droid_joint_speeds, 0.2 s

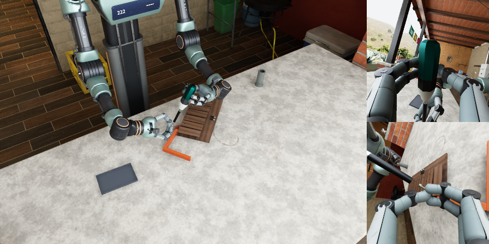R joints 16 6 64 74 -84 51, 517 -76 99, 9 92 -39, 48 -38 -79, 0, tips 0 -5 128, 12 4 130, -12 4 129. L joints 19 -4 57 113 -83 -6, 545 -7 261, 19 -89 41, -97 -11 21, 27, tips 0 23 145, 12 -21 147, -12 -22 146. Torso joints 781. Base. Camera 1252 -496 964, -59 39 -70, 55 84 0

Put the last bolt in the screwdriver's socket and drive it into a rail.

[0.00, 0.00, 0.00, 0.00, 0.00, 0.00, 1.00, 0.000, 0.000, 0.000, 0.000, 0.000, 0.000, 0.000, 0.000, 0.000, 0.01, 0.00, -0.02, 0.00, 0.00, -0.01, 0.90, 0.000, 0.000, 0.000, 0.000, 0.000, 0.000, 0.000, 0.000, 0.000, 0.000, 0.000, 0.000, 0.00]
